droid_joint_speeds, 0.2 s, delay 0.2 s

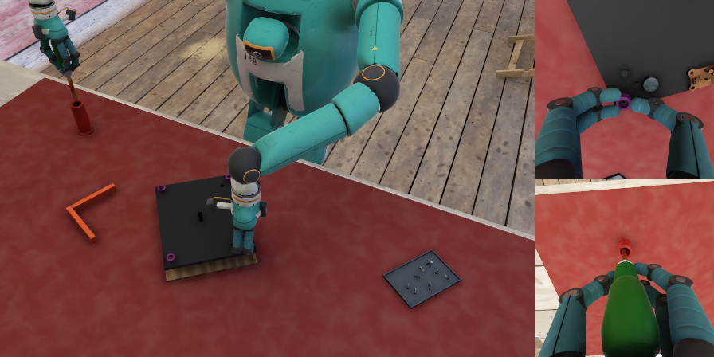R joints 48 103 -41 101 102 -83 -73, 383 -496 226, 0 0 -100, 1 100 0, 12, tips 0 -16 144, 12 19 146, -12 7 146. L joints 86 40 -84 65 -91 71 -119, 576 165 60, 3 0 -100, -95 -31 -3, 11, tips 0 15 129, 12 -13 131, -12 -13 131. Torso joints 475. Base. Camera 1147 494 918, -64 -31 -70, -44 90 1

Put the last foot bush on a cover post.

[0.00, 0.00, 0.00, 0.01, 0.00, 0.00, 0.01, 1.00, 0.000, 0.000, 0.000, 0.000, 0.000, 0.000, 0.000, 0.000, 0.000, -0.01, 0.01, 0.00, 0.01, 0.00, -0.01, 0.00, 1.00, 0.000, 0.000, 0.000, 0.000, 0.000, 0.000, 0.000, 0.000, 0.000, 0.000, 0.000, 0.000, 0.00]
